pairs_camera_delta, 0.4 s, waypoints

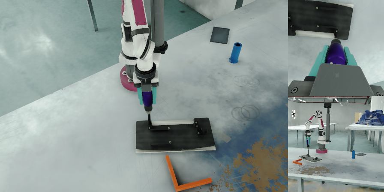R 14 18 879, 6 64 77, -100 4 5, 37. Camera 857, -6 -65 -76

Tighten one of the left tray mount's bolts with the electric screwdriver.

position x=-1 y=+1 z=-1 rotation rx=-0.5 ry=-0.2 rz=+0.0 grip=-37
